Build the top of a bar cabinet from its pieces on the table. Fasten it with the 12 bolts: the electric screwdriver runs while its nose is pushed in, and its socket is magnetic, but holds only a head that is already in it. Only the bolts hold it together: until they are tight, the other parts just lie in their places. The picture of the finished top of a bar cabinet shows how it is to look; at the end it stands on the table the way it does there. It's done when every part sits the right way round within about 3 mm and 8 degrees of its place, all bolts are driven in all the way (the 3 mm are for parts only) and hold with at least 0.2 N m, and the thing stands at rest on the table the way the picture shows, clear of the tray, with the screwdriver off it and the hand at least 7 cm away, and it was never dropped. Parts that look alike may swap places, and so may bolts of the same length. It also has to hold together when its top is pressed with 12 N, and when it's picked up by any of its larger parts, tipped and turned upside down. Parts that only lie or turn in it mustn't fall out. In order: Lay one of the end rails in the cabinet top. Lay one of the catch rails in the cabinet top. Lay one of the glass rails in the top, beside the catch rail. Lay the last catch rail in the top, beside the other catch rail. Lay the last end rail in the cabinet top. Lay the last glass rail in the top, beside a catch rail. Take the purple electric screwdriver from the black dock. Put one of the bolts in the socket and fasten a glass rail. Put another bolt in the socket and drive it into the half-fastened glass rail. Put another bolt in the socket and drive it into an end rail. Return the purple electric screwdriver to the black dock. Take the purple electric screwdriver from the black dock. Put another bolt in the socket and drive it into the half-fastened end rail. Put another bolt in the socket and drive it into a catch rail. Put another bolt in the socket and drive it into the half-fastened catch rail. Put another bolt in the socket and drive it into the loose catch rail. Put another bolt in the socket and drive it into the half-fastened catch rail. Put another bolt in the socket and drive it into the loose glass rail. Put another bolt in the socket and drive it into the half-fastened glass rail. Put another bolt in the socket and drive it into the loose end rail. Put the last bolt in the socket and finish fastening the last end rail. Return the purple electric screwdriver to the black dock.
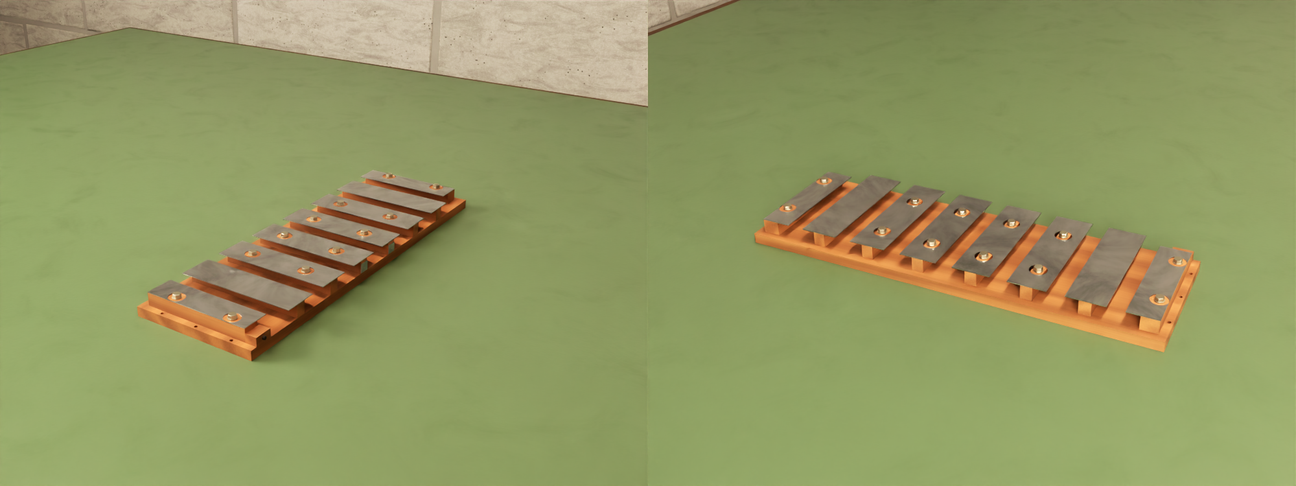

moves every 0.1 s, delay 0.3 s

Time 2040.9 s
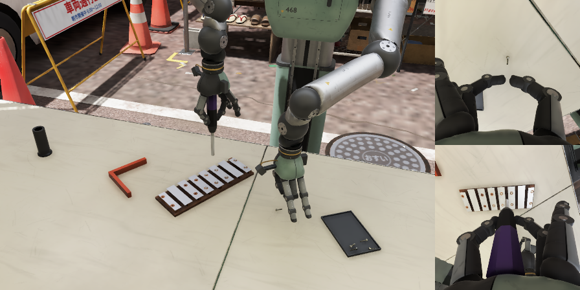C533 R496648506500600500576500566022t500478644i523587642m500517645r477578645e457545563 L546691469499600499467500594005t500512629i523398629m500489631r477402633e607603507

L498514501
L500508501499500501500
L502505501
L502505501
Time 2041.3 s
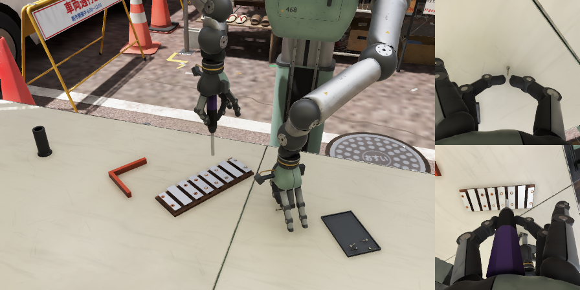C533 R496648506500600500576500566022t500478644i523587642m500517645r477578645e457545563 L544699469495600499467500594005t500512629i523398629m500489631r477402633e605605509

L502504501500500501500
L502502501
L502501501r500496496
hold
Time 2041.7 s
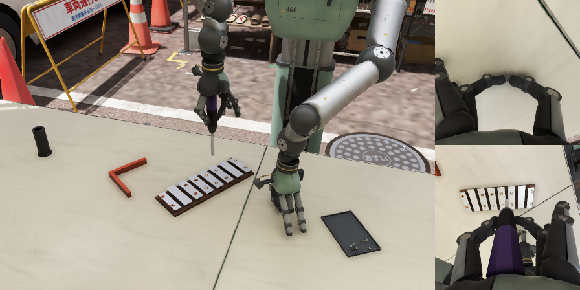C533 R496648506500600500576500566022t500478644i523587642m500517645r477578645e457545563 L544702469495600498467500594005t500512629i523398629m500489631r477401632e605607510

Lt500499500m500501500r500496496
Lt500496500m500504500r500497497
Lm500505500
L502500500t500496500m500505500
L501500500t500496500m500504500
